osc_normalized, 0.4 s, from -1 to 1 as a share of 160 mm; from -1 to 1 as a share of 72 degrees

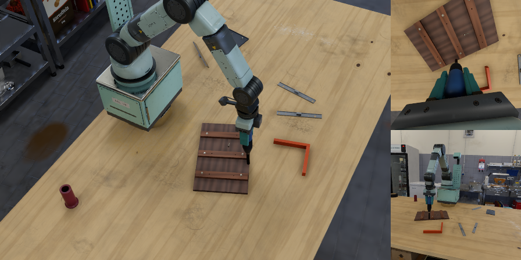R 462 -50 159, 0 0 -100, -15 99 0, 36. Camera 917 -1001 1465, -37 53 -77, 86 51 -6

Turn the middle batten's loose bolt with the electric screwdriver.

[0.010, 0.012, 0.011, -0.009, 0.006, -0.001, 1.00]
